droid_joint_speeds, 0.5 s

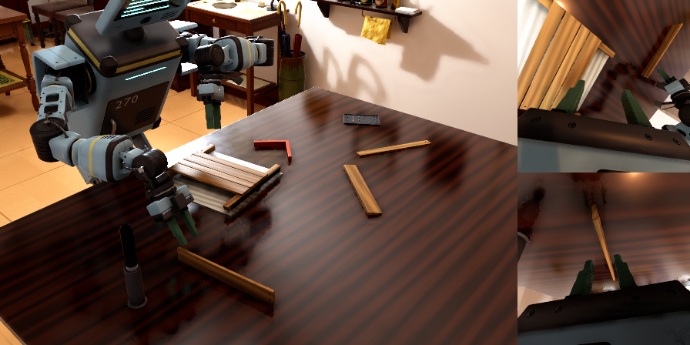R joints 111 41 -82 66 72 -58 20, 741 -332 99, 53 7 -85, -14 99 -1, 35. L joints 124 20 -78 104 -102 83 115, 521 -20 237, 34 -29 -90, 43 -80 42, 63. Torso joints 358. Base. Camera 1610 -1023 920, -58 64 -50, 74 67 0

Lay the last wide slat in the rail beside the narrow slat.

[0.01, 0.00, 0.00, 0.01, 0.00, 0.00, 0.01, 0.68, -0.01, -0.20, 0.00, -0.16, -0.14, -0.05, 0.65, 0.43, -0.003, 0.000, 0.000, 0.000]
